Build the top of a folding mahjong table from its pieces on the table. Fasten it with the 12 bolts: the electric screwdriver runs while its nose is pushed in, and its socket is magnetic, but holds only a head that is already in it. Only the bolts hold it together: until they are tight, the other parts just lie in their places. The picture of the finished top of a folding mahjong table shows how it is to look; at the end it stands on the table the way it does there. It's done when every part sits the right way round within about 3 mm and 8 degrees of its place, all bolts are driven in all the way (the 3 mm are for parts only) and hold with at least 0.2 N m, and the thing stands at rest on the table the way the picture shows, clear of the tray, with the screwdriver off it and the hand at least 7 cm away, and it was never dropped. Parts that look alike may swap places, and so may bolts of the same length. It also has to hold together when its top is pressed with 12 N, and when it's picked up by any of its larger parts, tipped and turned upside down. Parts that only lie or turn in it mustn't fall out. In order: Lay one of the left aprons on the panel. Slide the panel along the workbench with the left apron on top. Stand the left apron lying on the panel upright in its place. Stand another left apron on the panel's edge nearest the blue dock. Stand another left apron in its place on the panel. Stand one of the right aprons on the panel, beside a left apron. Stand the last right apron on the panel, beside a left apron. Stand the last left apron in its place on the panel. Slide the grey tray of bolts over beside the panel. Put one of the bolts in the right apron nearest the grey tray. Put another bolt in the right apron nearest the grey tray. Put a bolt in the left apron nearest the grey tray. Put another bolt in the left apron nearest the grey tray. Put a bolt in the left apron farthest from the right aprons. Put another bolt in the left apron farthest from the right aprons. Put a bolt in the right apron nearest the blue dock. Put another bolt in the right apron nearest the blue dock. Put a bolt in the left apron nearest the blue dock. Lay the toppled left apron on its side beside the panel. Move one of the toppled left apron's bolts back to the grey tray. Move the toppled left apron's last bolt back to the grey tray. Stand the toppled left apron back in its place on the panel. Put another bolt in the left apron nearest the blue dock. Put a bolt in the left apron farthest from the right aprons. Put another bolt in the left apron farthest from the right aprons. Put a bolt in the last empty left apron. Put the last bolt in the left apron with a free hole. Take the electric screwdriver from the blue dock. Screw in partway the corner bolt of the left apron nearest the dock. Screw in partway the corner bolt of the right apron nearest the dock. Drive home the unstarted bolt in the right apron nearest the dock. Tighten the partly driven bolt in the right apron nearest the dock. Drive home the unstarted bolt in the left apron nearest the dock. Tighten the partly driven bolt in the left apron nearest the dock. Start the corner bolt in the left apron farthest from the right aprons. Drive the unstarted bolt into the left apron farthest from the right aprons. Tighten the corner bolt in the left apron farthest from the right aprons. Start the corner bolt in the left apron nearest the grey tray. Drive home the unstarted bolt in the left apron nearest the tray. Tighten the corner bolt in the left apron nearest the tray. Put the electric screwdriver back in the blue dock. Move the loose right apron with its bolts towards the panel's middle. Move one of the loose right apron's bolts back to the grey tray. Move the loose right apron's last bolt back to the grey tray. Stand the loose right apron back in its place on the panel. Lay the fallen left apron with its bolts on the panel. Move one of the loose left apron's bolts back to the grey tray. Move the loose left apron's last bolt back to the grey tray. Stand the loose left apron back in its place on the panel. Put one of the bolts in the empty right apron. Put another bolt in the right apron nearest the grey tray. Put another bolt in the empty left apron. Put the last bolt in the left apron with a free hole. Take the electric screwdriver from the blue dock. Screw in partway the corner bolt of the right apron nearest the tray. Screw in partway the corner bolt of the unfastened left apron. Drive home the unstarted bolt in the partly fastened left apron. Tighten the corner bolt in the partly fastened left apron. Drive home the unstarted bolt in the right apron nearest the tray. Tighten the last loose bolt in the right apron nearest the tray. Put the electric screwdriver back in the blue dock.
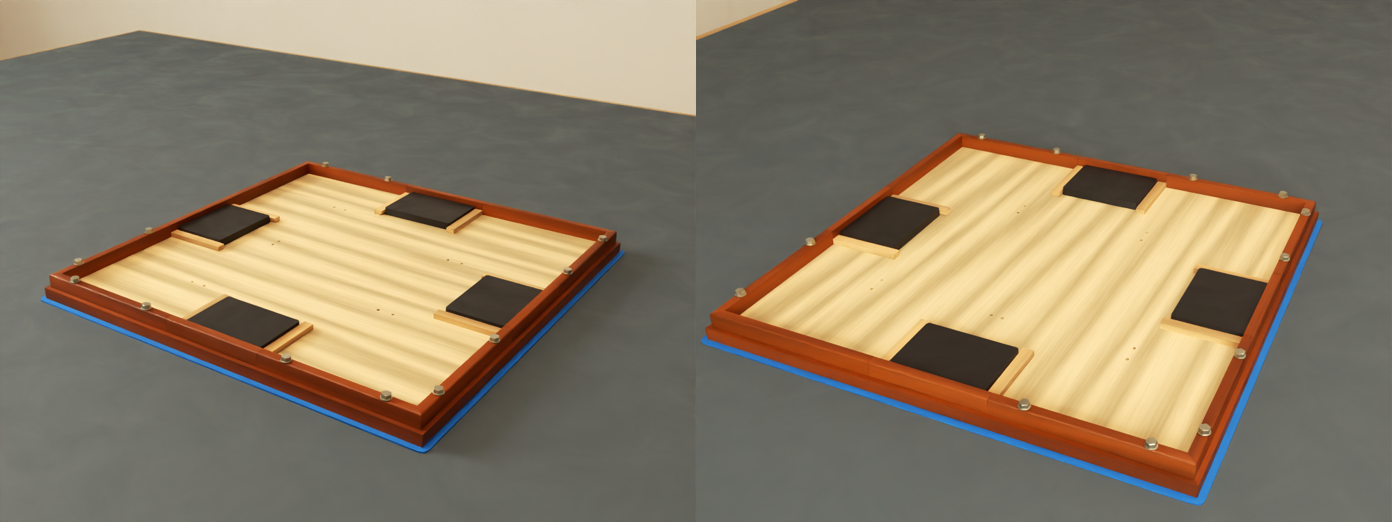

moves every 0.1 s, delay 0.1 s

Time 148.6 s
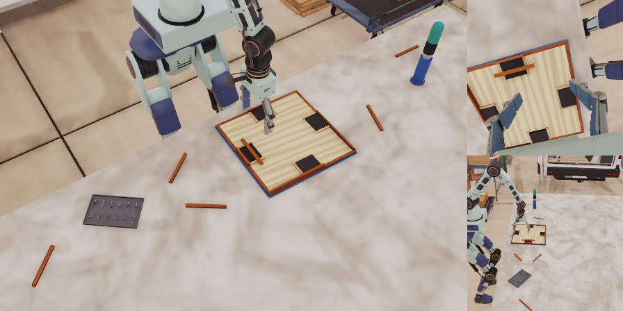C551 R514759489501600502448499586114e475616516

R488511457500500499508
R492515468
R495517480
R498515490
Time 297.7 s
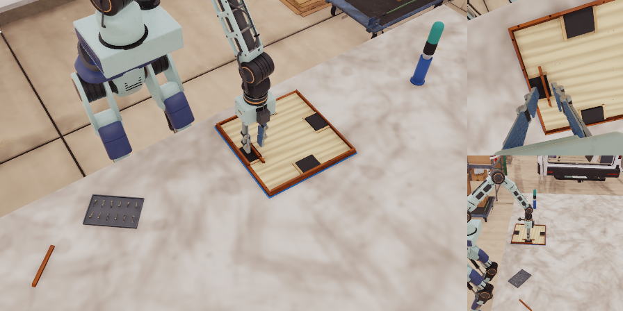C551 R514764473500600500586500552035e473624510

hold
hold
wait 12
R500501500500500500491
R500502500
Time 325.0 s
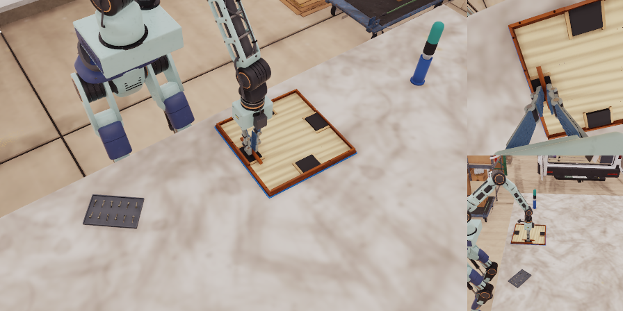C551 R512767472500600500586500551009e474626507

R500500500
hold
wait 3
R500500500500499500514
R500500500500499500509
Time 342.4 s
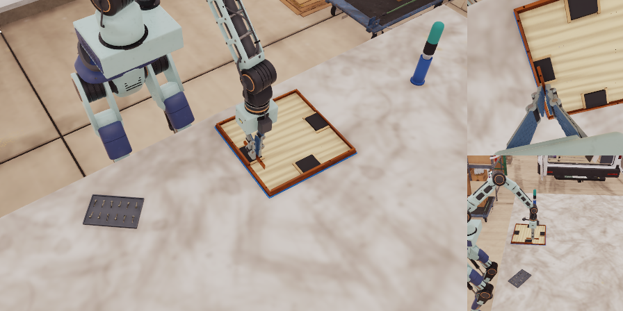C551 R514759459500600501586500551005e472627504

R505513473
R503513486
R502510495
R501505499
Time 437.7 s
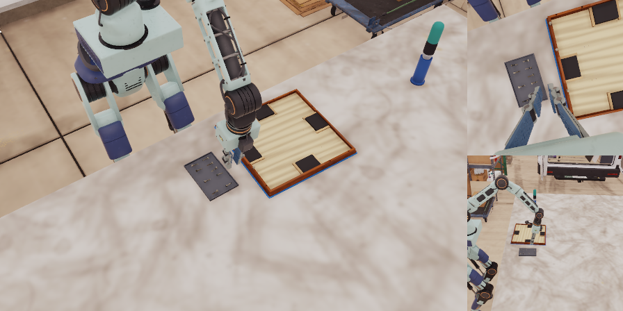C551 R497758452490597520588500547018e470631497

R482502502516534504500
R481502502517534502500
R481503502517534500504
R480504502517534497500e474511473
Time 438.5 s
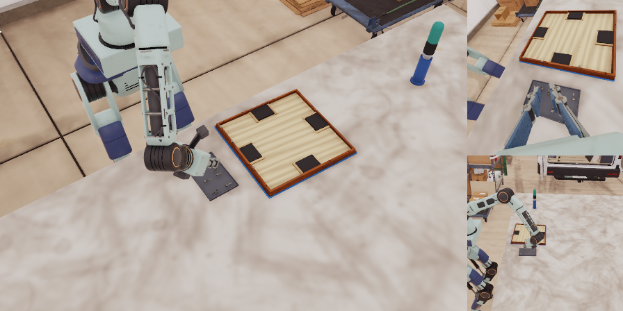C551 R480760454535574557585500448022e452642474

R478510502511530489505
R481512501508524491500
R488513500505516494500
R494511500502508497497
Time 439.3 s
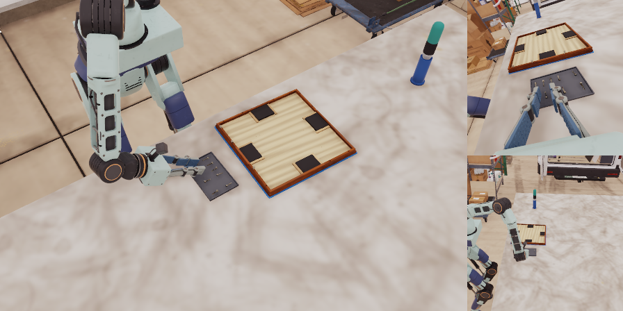C551 R471767454569557544554500416024e431649463

hold
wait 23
R500501500500500500494
R499503500500498500500
R499505500500497500488
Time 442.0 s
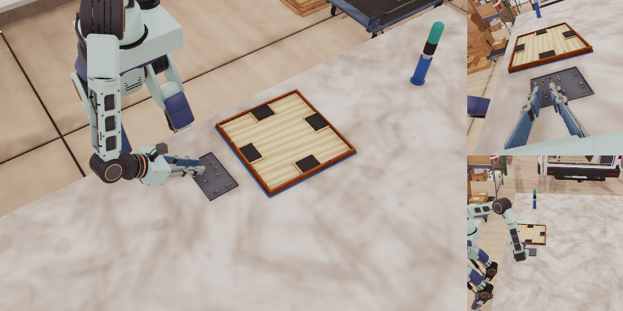C551 R471768454569557545555500416018e431650463

R499507501500496500500
R499507501500497500500
R500505501
R500503500
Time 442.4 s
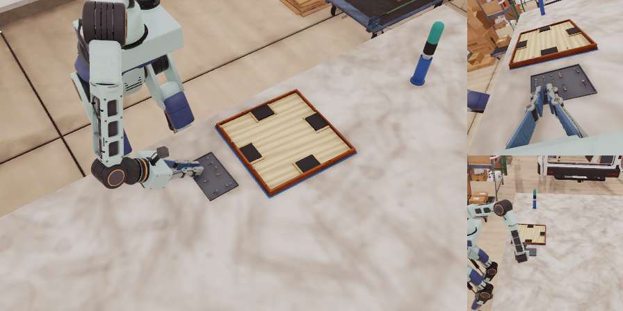C551 R470771455567557547558500418011e431653462

hold
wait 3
R500502500500500500495
R500502500500500500495
R500502500500500501495
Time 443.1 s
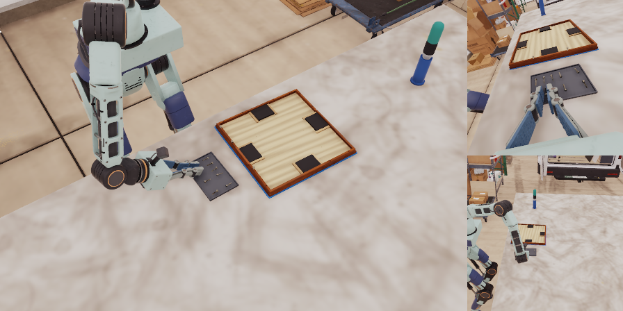C551 R470771455567557548558500418008e431653462

hold
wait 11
R500501500
R500499500
R500495500
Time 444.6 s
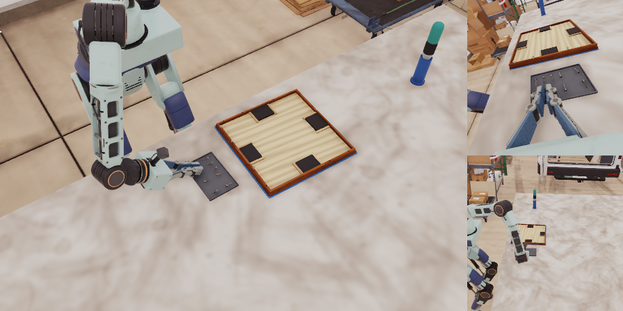C551 R470771455567557548558500418006e431653462

R502488500499500501500
R507484499497499504500
R516482497493499509500
R526482494489498516500
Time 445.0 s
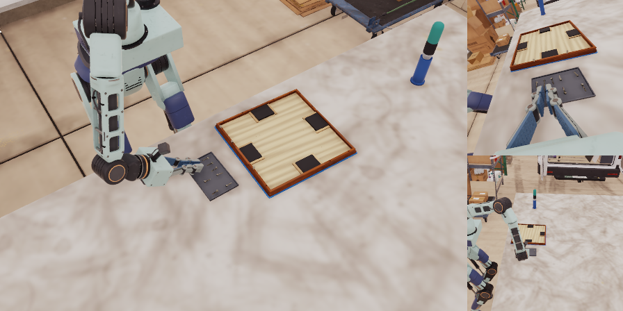C551 R472766454565560547558500419006e433648464

R536483492484497523500e552456547
R543487491481497527500
R547490490479497529500
R548492489477497529500e558486560
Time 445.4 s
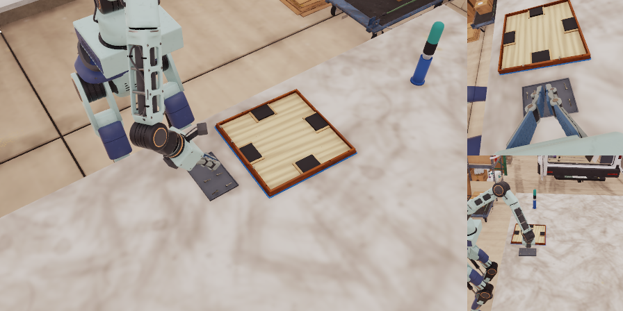C551 R486760452541585532561501421006e452630483

R550494488476497529500e553500554
R550497487476497529500e556518550
R550500487476498529500
R546503488476498527500
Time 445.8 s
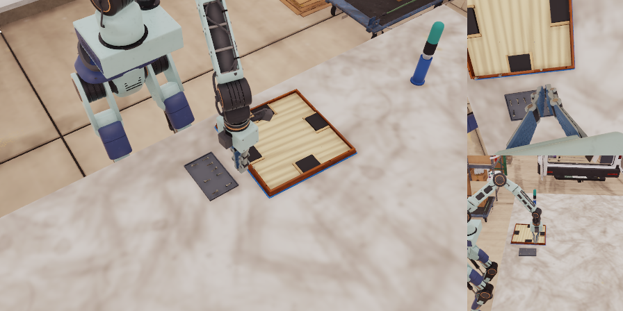C551 R509757446495600497565501424006e483635512

R538508491480497522500
R527512493485498516500
R515516495490499509500
R507515498495499504500
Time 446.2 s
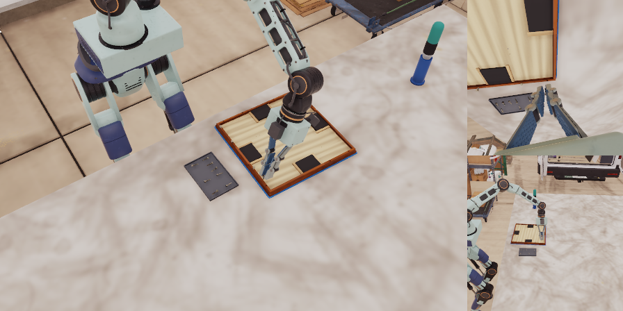C551 R524760443467590472566501425006e498656523

R501510499
R500506500
hold
R500501500
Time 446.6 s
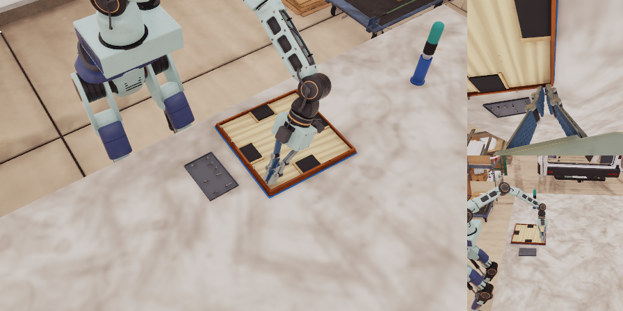C551 R525764442465589469567500426006e499659523

hold
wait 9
R500501500
hold
R499501501
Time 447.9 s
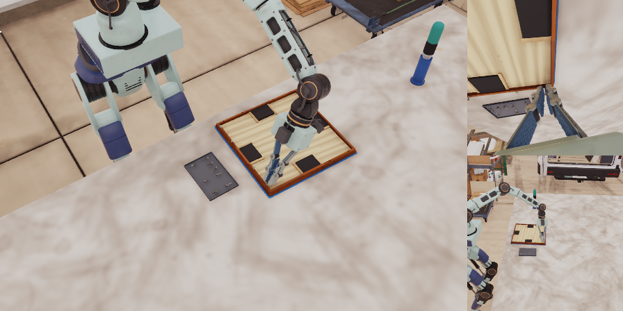C551 R525764442466589469567500426006e499659523

hold
R500500500
hold
hold
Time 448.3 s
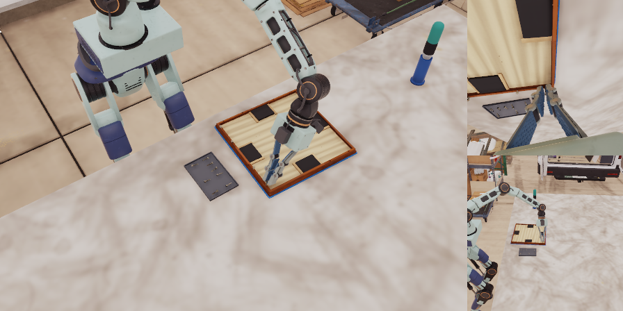C551 R525764442466589469567500426006e499659523

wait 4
R500502500
hold
R500502500
R500502500
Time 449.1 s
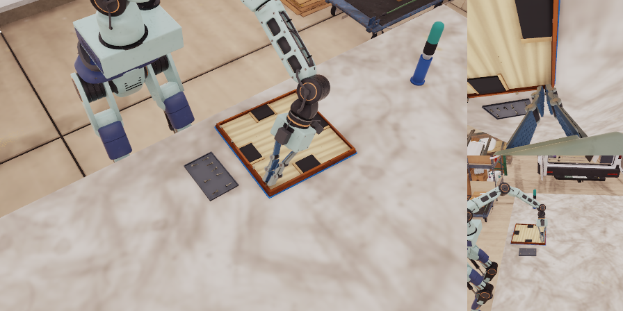C551 R525765442466589469567500426006e499660523

hold
R500502500
R500502500
R500503500
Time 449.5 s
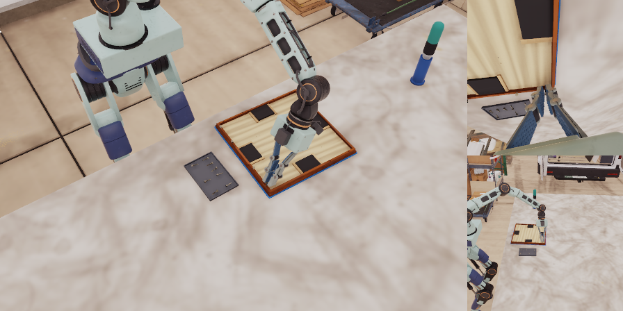C551 R525766442466589469567500426006e499660523

R500503501
R500503501
hold
hold
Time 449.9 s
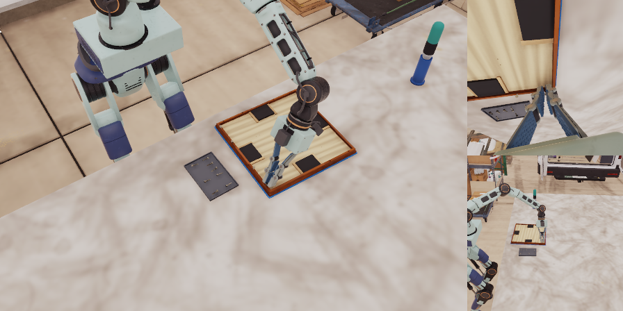C551 R525767443466589469567500426006e500661523

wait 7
R499500499
hold
hold
hold
hold
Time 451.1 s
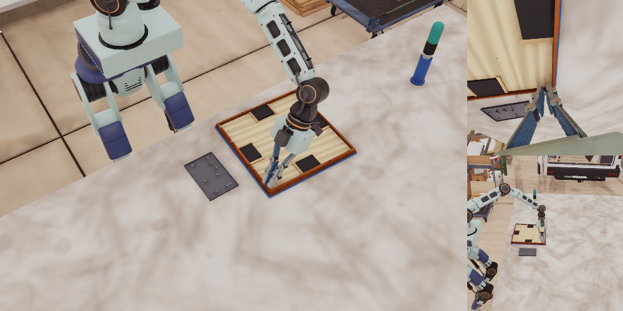C551 R524767442466589469567500426006e500661523

hold
hold
hold
hold
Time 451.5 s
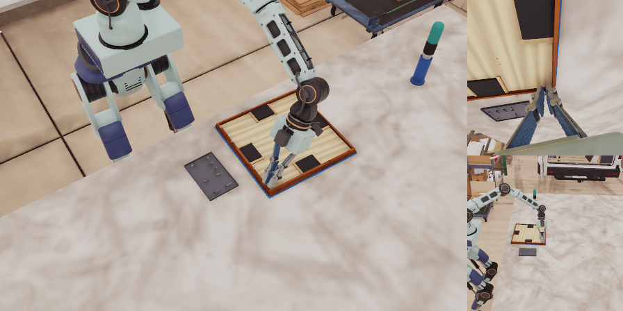C551 R524767442466589469567500426006e500661523

R500500500500500500503
hold
hold
hold
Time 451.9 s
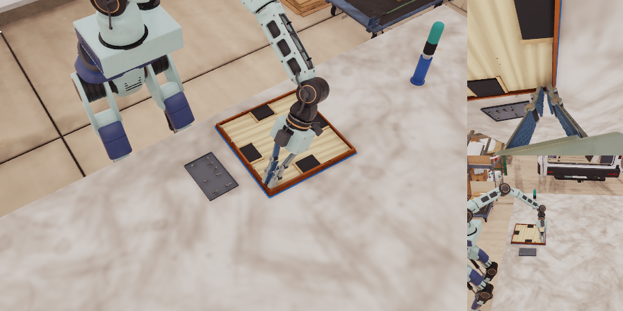C551 R524767442466589469567500426009e500661523

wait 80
R500498500
R500494501
R498489501502500498500
R495484501504501496503
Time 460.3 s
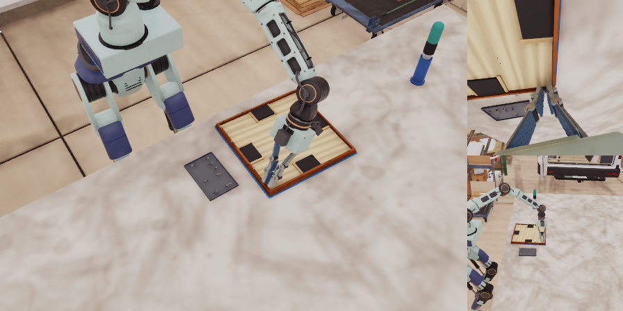C551 R524765443466589469567500426009e499658523

R487483502509502490500
R480485504514503484505
R471489505519504478500
R467494507522504473503
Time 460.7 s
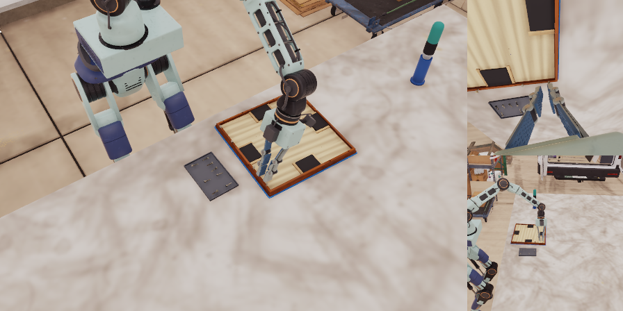C551 R519760444478596481565500424015e492645518

R466498507523504471500
R468499508522504471500e434479442
R468502508522504471500
R466504507522504470505
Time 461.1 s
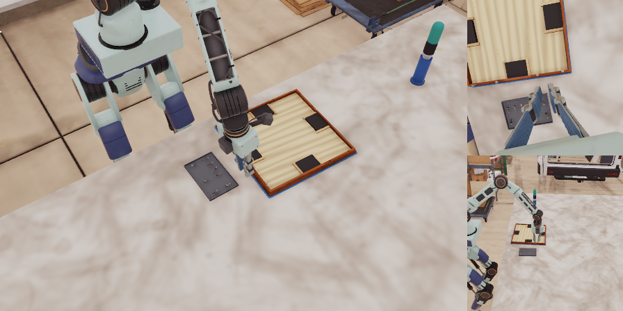C551 R505758447517598513560500420018e466629495

R467507506521504471500
R469511506520504471500
R475514505516504475500
R481516503511503482500
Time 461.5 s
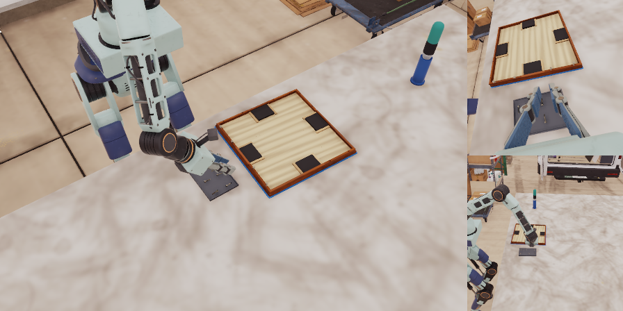C551 R491761450556574538556500417023e439637471

R489514503507502489500
R496510501503501495504
R499505500
R500502501500500500497
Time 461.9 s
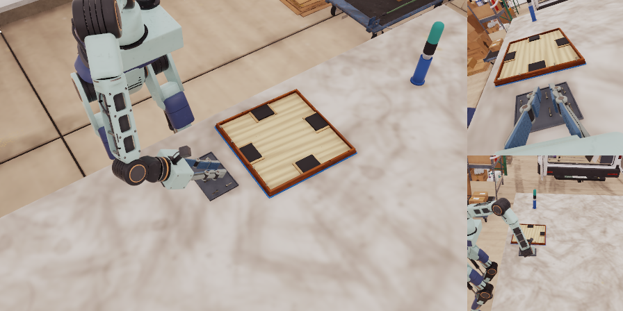C551 R486767451570557543553500415027e428650462

hold
hold
hold
hold
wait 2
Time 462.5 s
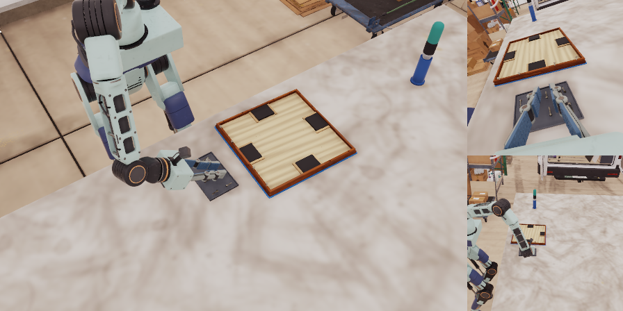C551 R486767451570557543553500415024e428650462

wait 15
R500501500500500500493
R499503500
R499505500500499500489
R499507500
R499508500
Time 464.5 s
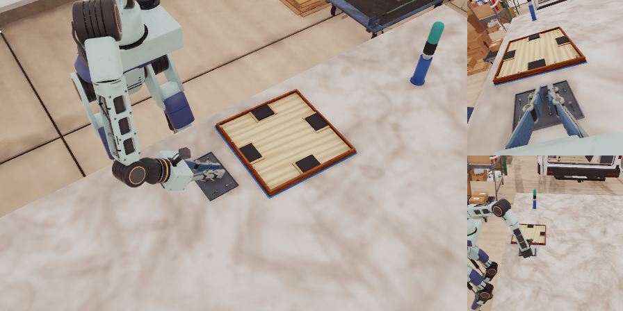C551 R486768451569557544553500415009e428651462

R500506500e505505499
R500503500
hold
hold
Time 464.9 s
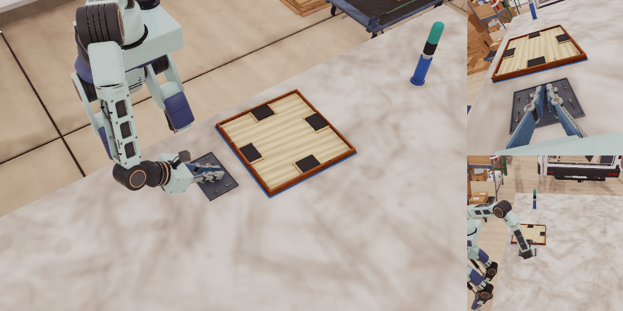C551 R485771451569557544554500416010e429653461

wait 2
R500501500500500501495
R500501500500500501495
R500501500500500500495
hold
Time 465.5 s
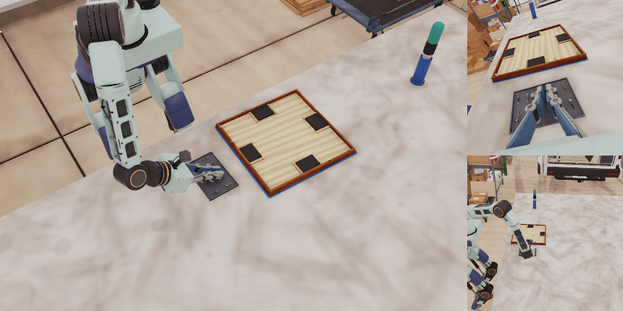C551 R485771451569557544554500416006e429653461

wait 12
R500500500
R500498500
R501494500500499501500
R503488501499498501500
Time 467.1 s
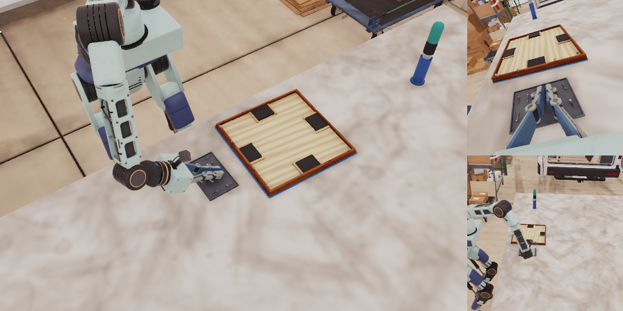C551 R485770451569557544554500416006e429652462

R509484502497495504500
R518482504495490508500
R530483506491484512500
R540487508486478515500
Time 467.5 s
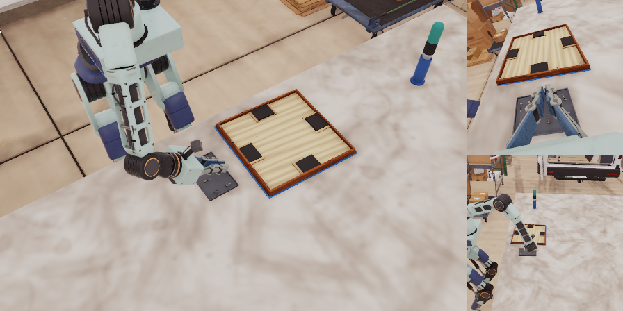C551 R493762452555568548566500425006e440643468

R547489510482474516500
R550491509479473516500
R550492509477473514500
R550495509476473511500
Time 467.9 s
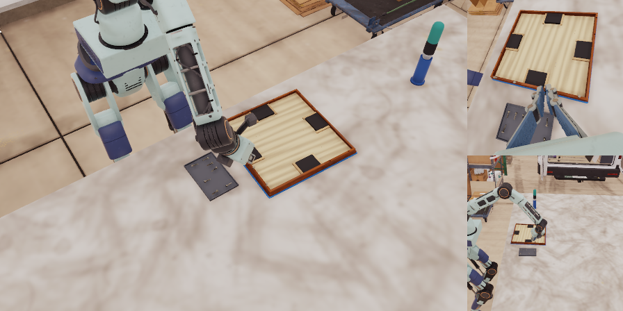C551 R513758457519590539590500456006e465637486

R551496509475472509500
R552497508474472506500
R551497508473473503500
R551497508473472500500
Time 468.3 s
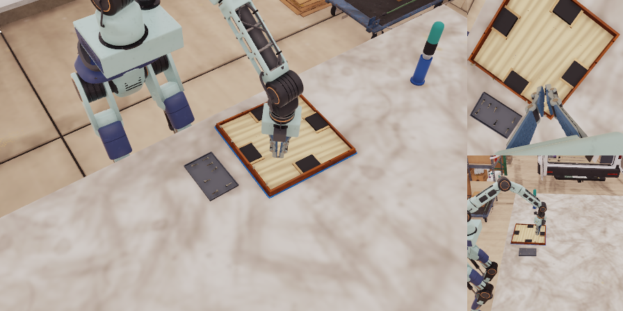C551 R533757460501599511600500492006e478637501

R553499509473472498500
R551502508474473495500
R547506507476474493500
R540510506480478493500
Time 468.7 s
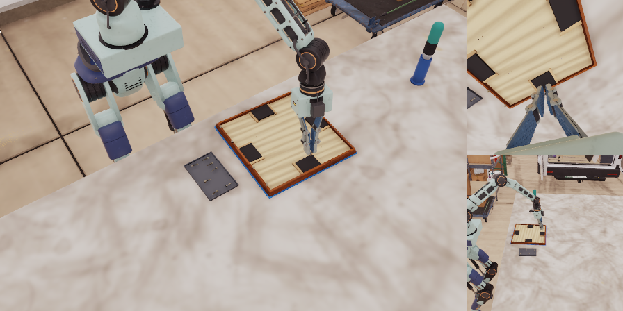C551 R555757464509596474595500533006e489638521

R529514505486484494500
R516516503492491495500
R506515500496496497500
R501511499
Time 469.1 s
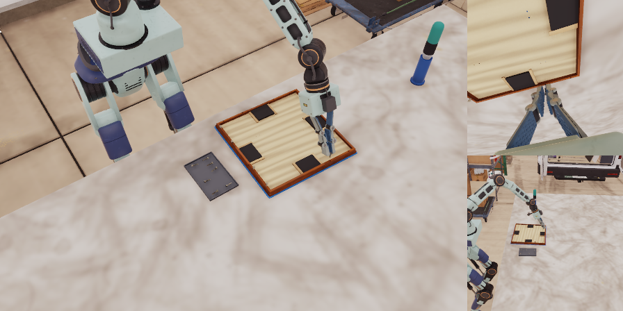C551 R566763466524589460586500551006e495643532

R500506500
hold
hold
hold
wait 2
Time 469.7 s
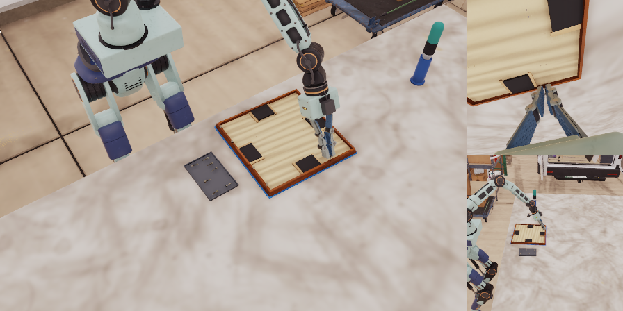C551 R566764466524588460586500551006e495644532

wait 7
R500501500
R501501500
R501501500
hold
hold
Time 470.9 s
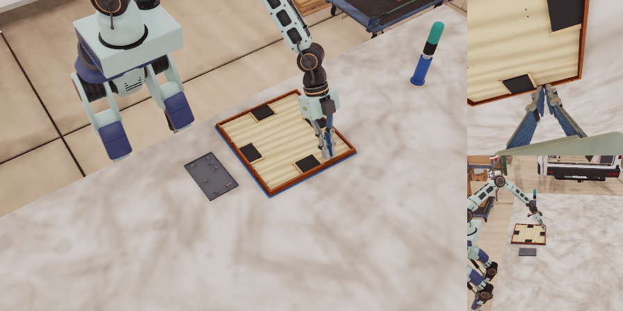C551 R567764466524588460586500551006e495645532

hold
hold
hold
hold
hold
hold
R501500500
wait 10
R500501500
hold
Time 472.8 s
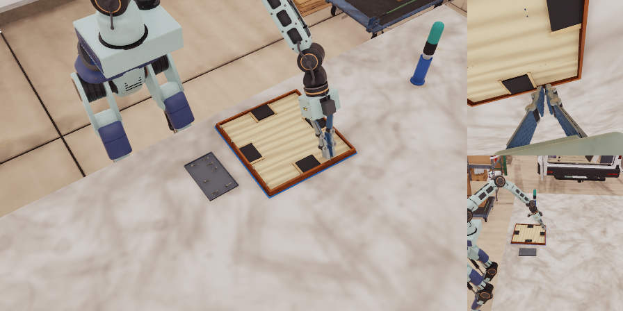C551 R567765466524588460586500551006e496645532

R501502500
hold
R500502500
R500503500
